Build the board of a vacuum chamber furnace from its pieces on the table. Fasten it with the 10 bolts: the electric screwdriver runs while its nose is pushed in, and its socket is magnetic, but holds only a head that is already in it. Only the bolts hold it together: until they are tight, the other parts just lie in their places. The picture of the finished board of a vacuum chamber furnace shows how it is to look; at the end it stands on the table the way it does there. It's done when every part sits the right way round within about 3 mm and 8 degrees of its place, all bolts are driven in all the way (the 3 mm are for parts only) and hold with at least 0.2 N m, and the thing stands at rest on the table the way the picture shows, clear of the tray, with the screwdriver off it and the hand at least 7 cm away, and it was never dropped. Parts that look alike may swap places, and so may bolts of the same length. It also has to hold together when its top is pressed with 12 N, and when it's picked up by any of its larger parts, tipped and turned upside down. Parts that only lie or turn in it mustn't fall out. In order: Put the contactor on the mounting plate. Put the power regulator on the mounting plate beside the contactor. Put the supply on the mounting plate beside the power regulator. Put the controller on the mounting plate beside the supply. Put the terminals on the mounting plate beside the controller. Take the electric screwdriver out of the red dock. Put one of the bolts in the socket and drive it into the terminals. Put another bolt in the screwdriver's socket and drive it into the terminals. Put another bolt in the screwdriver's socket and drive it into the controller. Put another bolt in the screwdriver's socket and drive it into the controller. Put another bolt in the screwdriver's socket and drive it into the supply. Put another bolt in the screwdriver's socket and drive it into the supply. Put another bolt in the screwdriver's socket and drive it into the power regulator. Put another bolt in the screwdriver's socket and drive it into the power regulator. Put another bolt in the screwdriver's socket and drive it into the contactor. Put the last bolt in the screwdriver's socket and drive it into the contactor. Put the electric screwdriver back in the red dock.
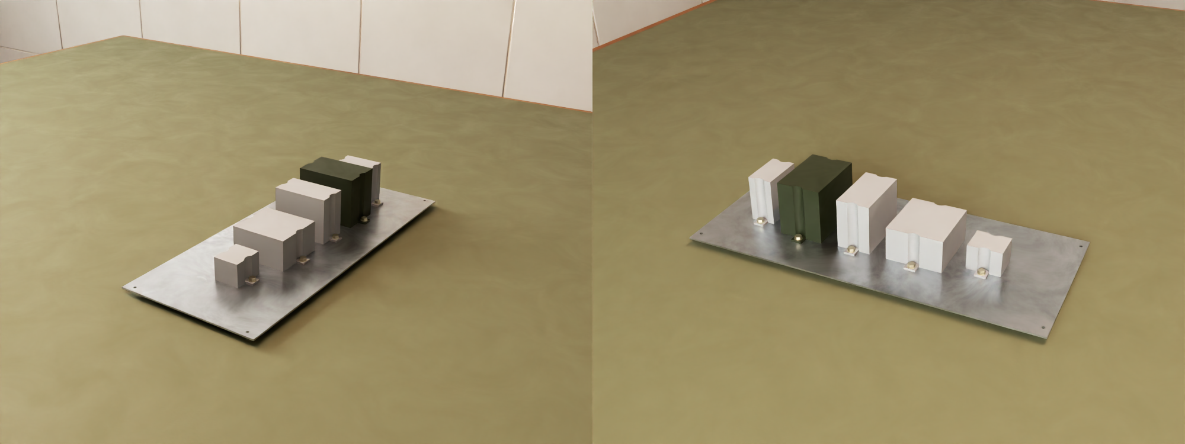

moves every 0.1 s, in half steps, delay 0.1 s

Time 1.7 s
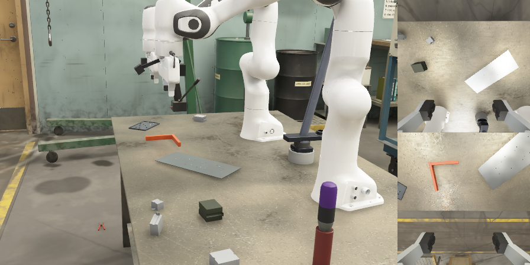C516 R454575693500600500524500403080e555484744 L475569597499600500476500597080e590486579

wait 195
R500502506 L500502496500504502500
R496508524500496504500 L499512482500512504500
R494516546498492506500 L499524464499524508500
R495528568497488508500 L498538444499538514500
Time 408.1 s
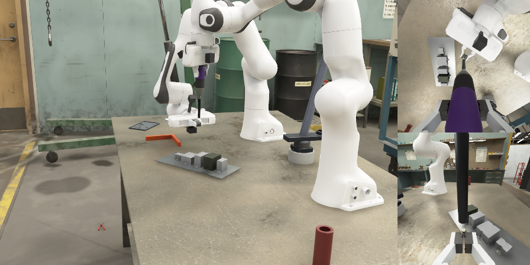C516 R500616681541500409409500459003e514503738 L501567680499600501557500582037e585490598

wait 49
L500500500
L500506500
L500512500
L498514500
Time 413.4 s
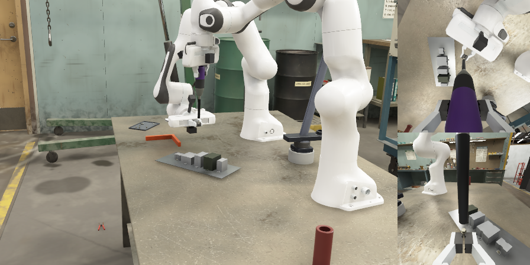C516 R500616681541500409409500459003e514503738 L501568681499600501557500582037e585490598

L498514500
L500512500
L500510500
L502510498
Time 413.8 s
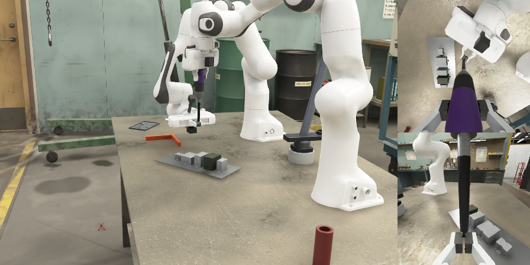C516 R500617681541500409409500459003e514503738 L500571681499600501557500582037e584491599

L502512498
L502510498
L502510500
hold
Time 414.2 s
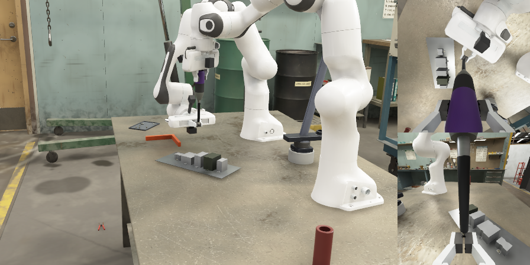C516 R500617681541500409409500459003e514503738 L501572680498600502557500582037e584491598

hold
hold
hold
L500502500
L500498500
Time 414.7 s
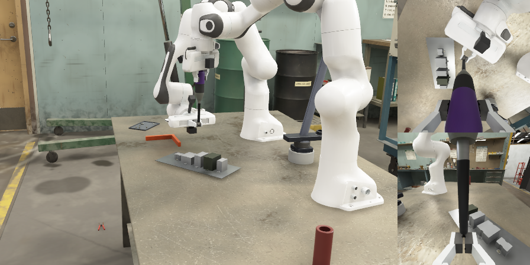C516 R500617681541500409409500459003e514503738 L501572681498600501557500582037e584491599

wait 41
R500498500500500500506
hold
hold
hold
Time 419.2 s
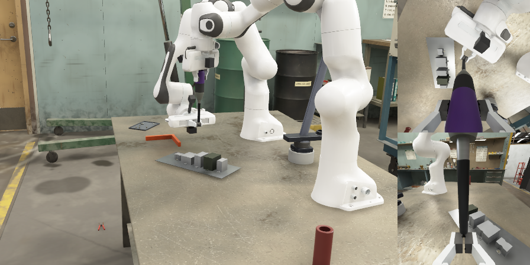C516 R500617681541501409409500459003e514503738 L501572681498600501557500582037e584491599

hold
hold
hold
R497500508 L500494500
R493500517 L500482500
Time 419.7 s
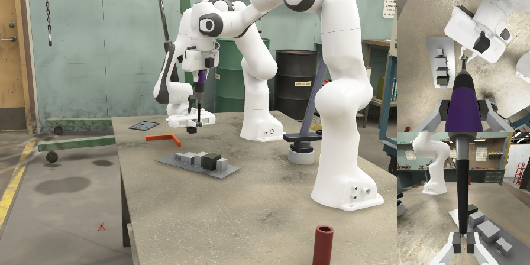C516 R500617681541500409409500459007e514503738 L501572681499600501557500582037e584491599

R488500523 L498472500
R488500523 L498466502
R493500515 L498476500
R497500508
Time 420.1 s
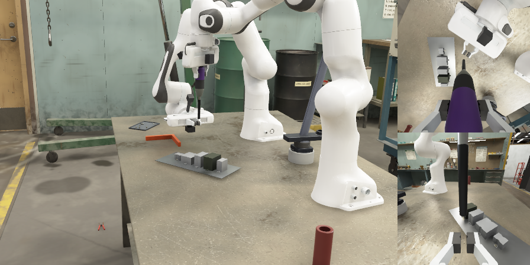C516 R498617686541500409409500459007e514503740 L501566681499600501557500582037e585490598

L500496500
R500500500
hold
hold
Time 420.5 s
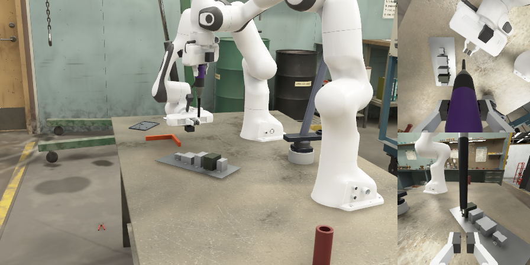C516 R498617686541500409409500459007e514503740 L501566681499600501557500582037e585490598

hold
hold
hold
hold
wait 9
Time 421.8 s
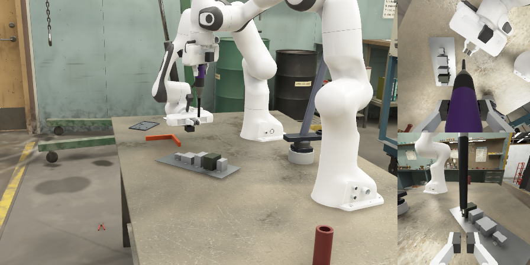C516 R498617686541500409409500459007e514503740 L501566681499600501557500582037e585490598

hold
hold
hold
hold
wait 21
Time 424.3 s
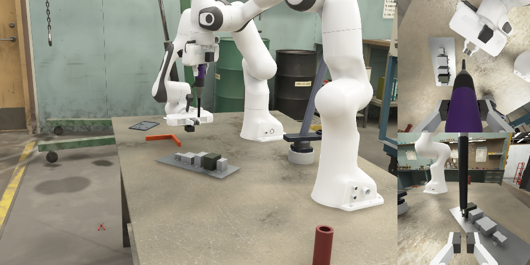C516 R498617686541500409409500459007e514503740 L501566681499600501557500582037e585490598

hold
hold
hold
hold
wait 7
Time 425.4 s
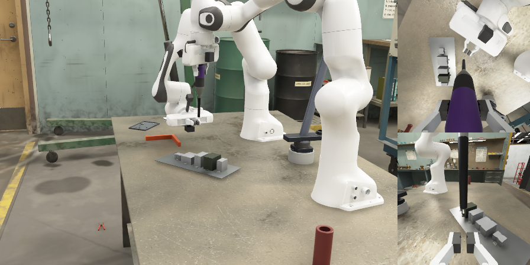C516 R498617686541500409409500459007e514503740 L501566681499600501557500582037e585490598

hold
hold
hold
hold
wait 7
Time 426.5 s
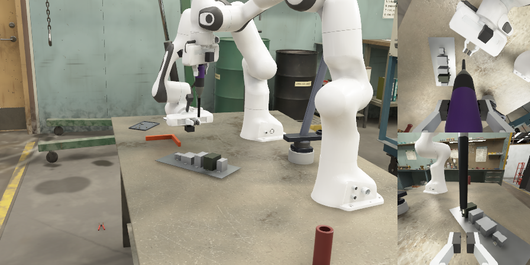C516 R498617686541500409409500459007e514503740 L501566681499600501557500582037e585490598

hold
hold
hold
hold
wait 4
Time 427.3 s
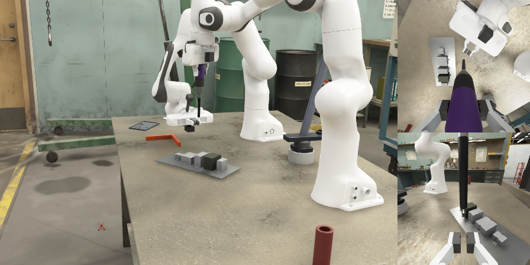C516 R498617686541500409409500459007e514503740 L501566681499600501557500582037e585490598

hold
hold
hold
hold
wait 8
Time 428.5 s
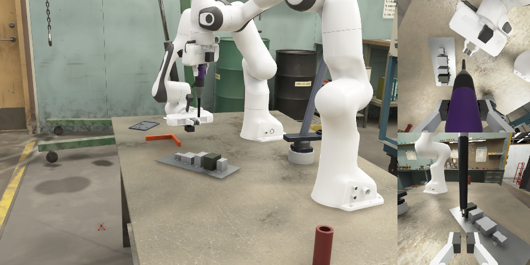C516 R498617686541500409409500459007e514503740 L501566681499600501557500582037e585490598

hold
hold
hold
hold
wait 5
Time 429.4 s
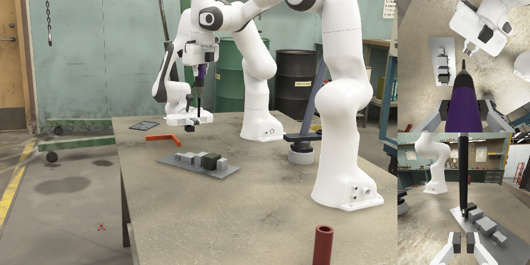C516 R498617686541500409409500459007e514503740 L501566681499600501557500582037e585490598

hold
hold
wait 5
L498500496
R496504502 L493510483
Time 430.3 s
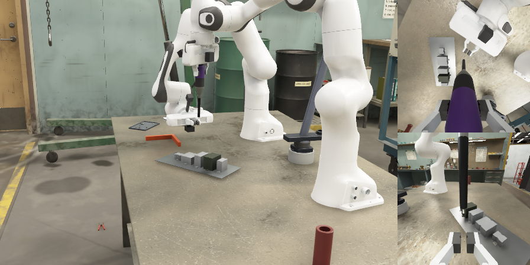C516 R498617686541500409409500459007e514503740 L501566681499600501557500582037e585490598

R492512499504500500493 L487520467
R487518483512500505500 L480532448
R485522459517498507500 L477536432
R485528431525498510500 L474534420
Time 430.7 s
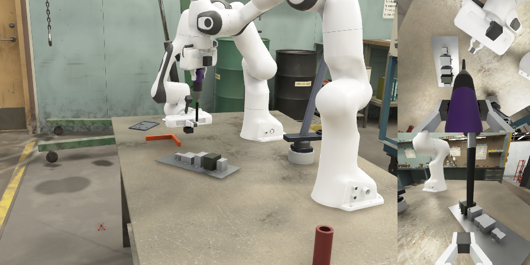C516 R495619683541506409409500459000e514504738 L497572672499600501557500582037e585489595

R487534413529498512500 L473528414
R485532405531498514500 L475528414
R483532408531500512500 L476536418
R486530421527500512500 L480550428498500500500
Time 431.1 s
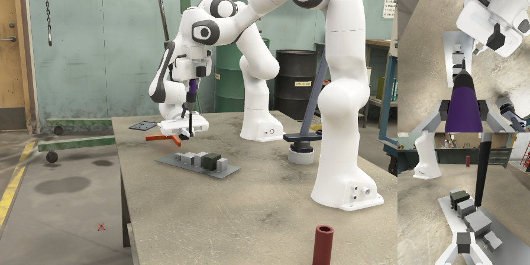C516 R491627663541531414410502457000e517504728 L491581652499600501557500582037e586488590

R491530439521500510500 L484560443
R495524461513500507500 L489564461
R499518482508502505500 L492558479
R500510494504502502500 L497544492
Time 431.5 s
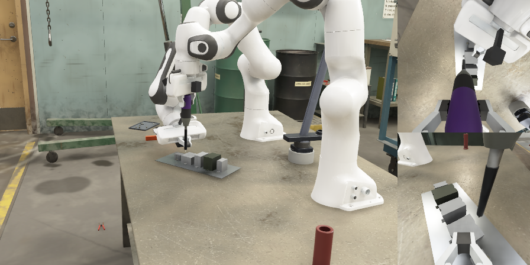C516 R490632654540541418410502457000e518506722 L488592643499600501557500582037e582490591

L500524498500500500500
L502508500
hold
hold
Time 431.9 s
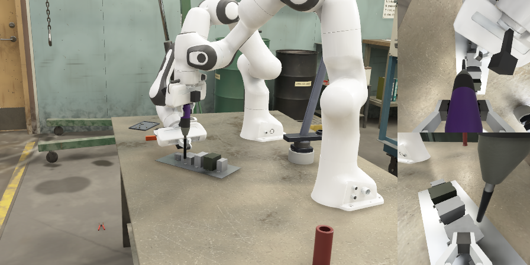C516 R490633653540542418410502457000e518506722 L488598642499600500557500582037e580490592

hold
hold
hold
hold
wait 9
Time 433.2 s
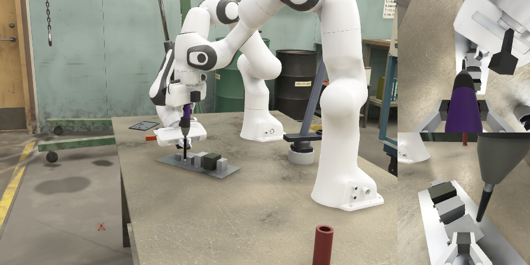C516 R490633653540542418410502457000e518506722 L488598642499600500557500582037e580490592

hold
hold
hold
hold
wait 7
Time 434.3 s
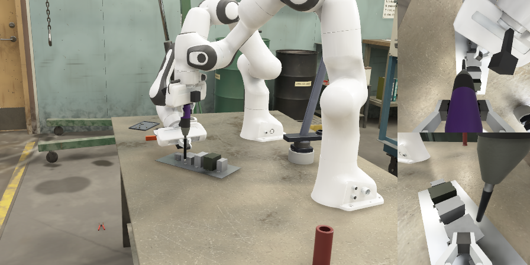C516 R490633653540542418410502457000e518506722 L488598642499600500557500582037e580490592

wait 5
L500500502
L500504506
L501506510
L503506510
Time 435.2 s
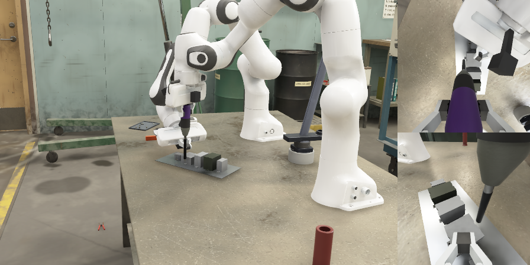C516 R490633653540542418410502457000e518506722 L488599643499600500557500582037e580491592

L502506506
L500506502
L500506500
L500504500
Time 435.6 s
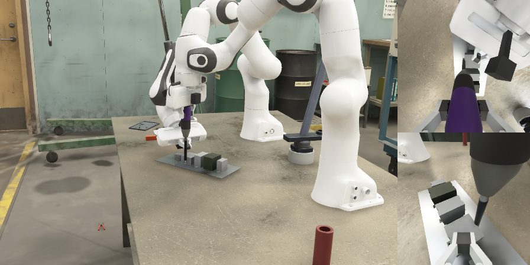C516 R490633653540542418410502457000e518506722 L488600644499600500557500582037e579491593

L500504500
L500504500
L500506498
L502508498
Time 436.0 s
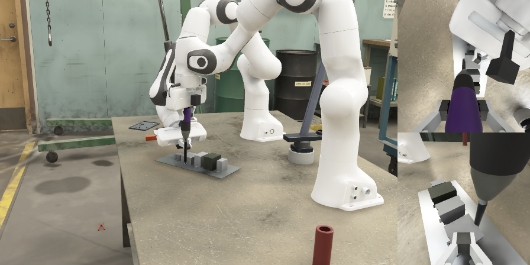C516 R490633653540542418410502457000e518506722 L488602644499600500557500582037e578491593

L502508498
L502506500
hold
hold
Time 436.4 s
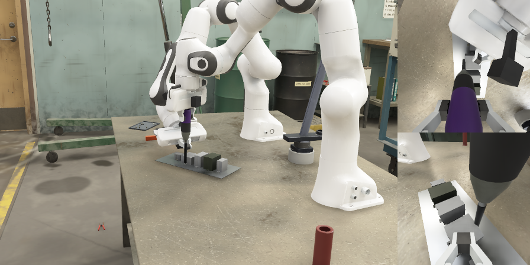C516 R490633653540542418410502457000e518506722 L488603644499600500557500582037e578492593

hold
hold
hold
hold
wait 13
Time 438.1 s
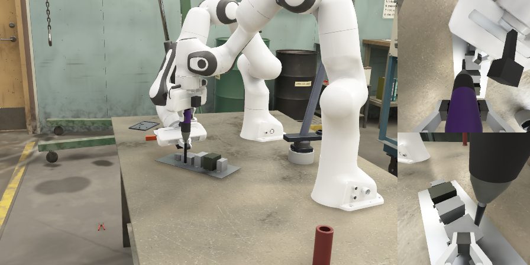C516 R490633653540542418410502457000e518506722 L488603644499600500557500582037e578492593

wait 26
R498504500 L502506500
R498508500 L500508498
R498510500 L500510498
R500512502 L500512500
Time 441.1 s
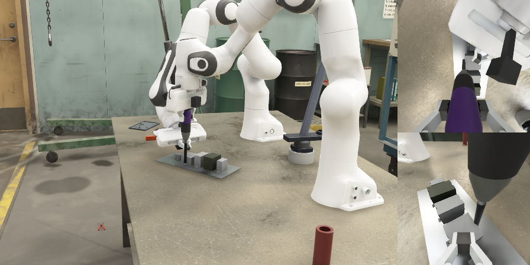C516 R490634653540542418410502457000e517507722 L488603644499600501557500582037e578492593

R500510502
R498508500
R498504500
R500504500
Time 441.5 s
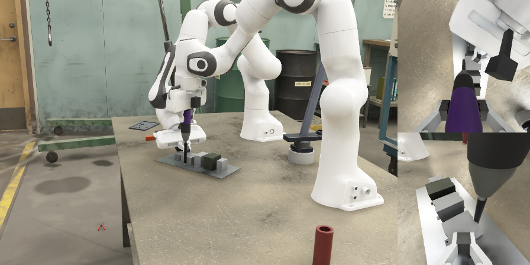C516 R490636654540542418410502457000e516508721 L488603644499600500557500582037e577492594

R500504500 L502510498
R502506500
R502506500
hold
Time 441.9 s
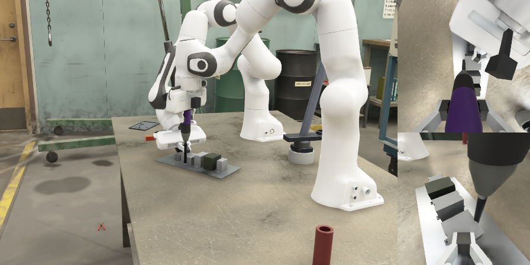C516 R490637653540542418410502457000e515508721 L488603644499600500557500582037e577492594

R500508500 L500510500
hold
hold
hold
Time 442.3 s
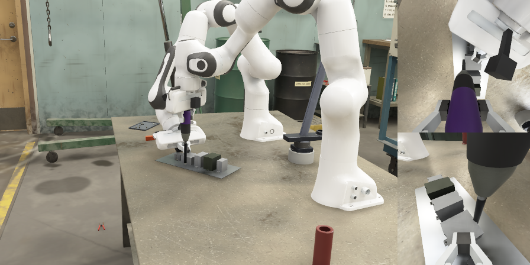C516 R489637653540542418410502457000e515508721 L488604644499600500557500582037e577492594

hold
hold
hold
L502510498
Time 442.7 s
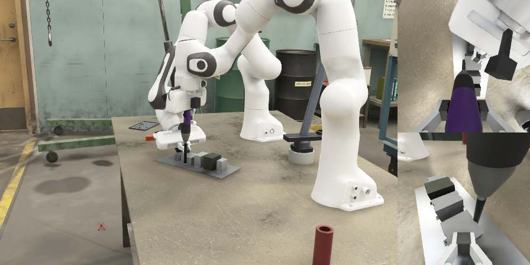C516 R489637653540542418410502457000e515508721 L488604644499600500557500582037e577492594

hold
hold
hold
hold
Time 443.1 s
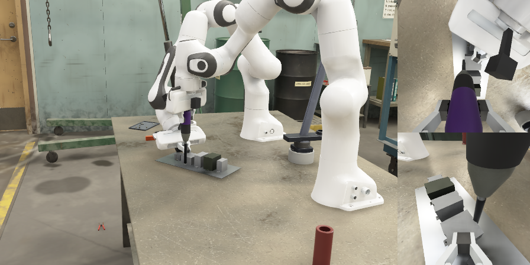C516 R489637653540542418410502457000e515508721 L488604644499600501557500582037e577492594

L500510498
hold
hold
hold
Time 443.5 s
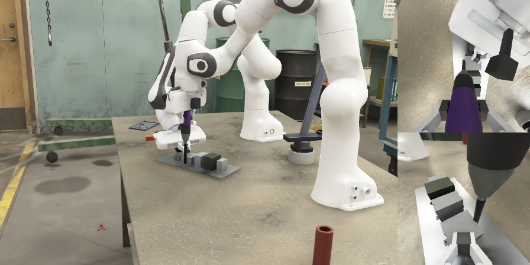C516 R489637653540542418410502457000e515508721 L488604644499600501557500582037e577492594

hold
hold
hold
hold
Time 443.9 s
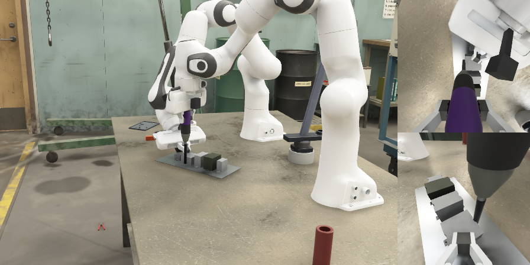C516 R489637653540542418410502457000e515508721 L488604644499600501557500582037e577492594

hold
hold
hold
hold
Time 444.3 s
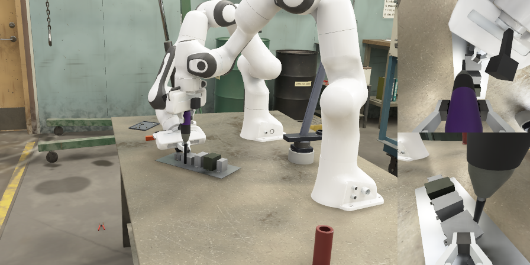C516 R489637653540542418410502457000e515508721 L488604644499600501557500582037e577492594

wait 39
L502504498
L502498498
L502492498
L502488500
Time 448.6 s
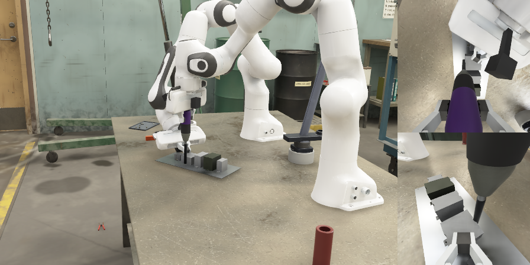C516 R489637653540542418410502457000e515508721 L488603644499600501557500582037e578492593

L500482500
L498478500
R504502502 L498476500
R504496502 L498472498
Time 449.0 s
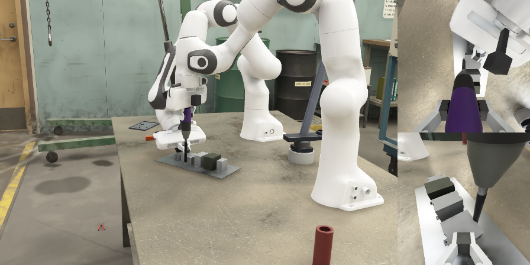C516 R490637653540542418410502457000e515508721 L488600644499600500557500582037e579491593

R498488506500498502500 L498462498
R491484515500496506500 L498456498
R484482531499492514500 L496458500
R479478542496486524500 L496464498
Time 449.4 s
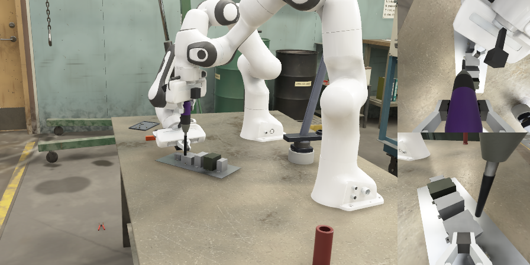C516 R488634657540544419411497455000e517506723 L488591643499600501557500582037e582489591

R470478552493478538500 L498478498
R466480555492472546500 L500490500
R467484558492470548500
R467486562492468550500
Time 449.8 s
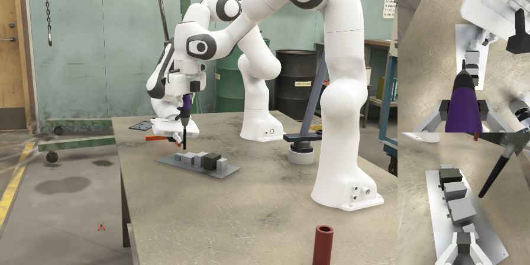C516 R481629669539552424427468440000e520501728 L488589643499600500557500582037e583489590

R467488564492466548500
R465492565492464548500
R465498565494464546500
R465500565494464546500
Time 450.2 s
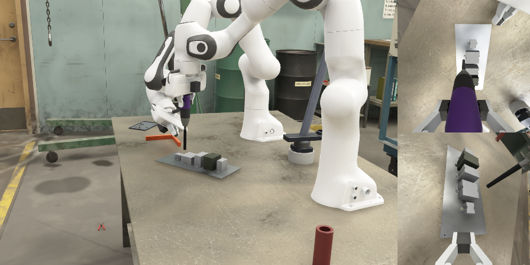C516 R474628683538562431462443427000e522498733 L488589643499600500557500582037e583489590

R467500566495462544500
R469500566495460542500
R466500570495460542500
R466500572495458542500
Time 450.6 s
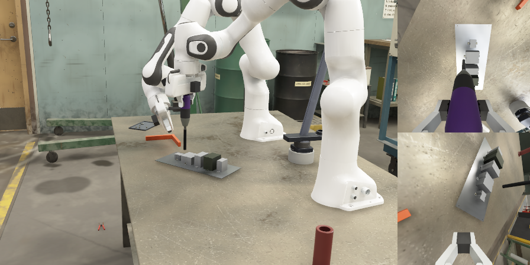C516 R468628696536570438500434425000e522497737 L488589643499600500557500582037e583489590

R466500572495458540500e499498510
R466502570497458538500
R470506570497456538500
R472506570497454536500
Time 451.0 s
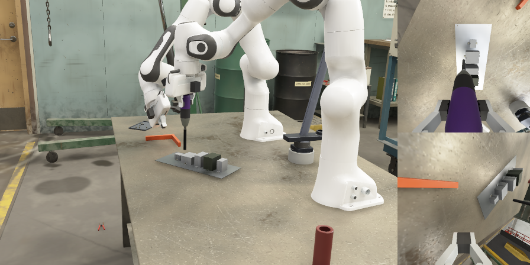C516 R460628714531579447549439438000e522497740 L488589643499600500557500582037e583489590

R474502570497454534500
R474500570499452534500
R474500572499452534500
R476500570499452532500
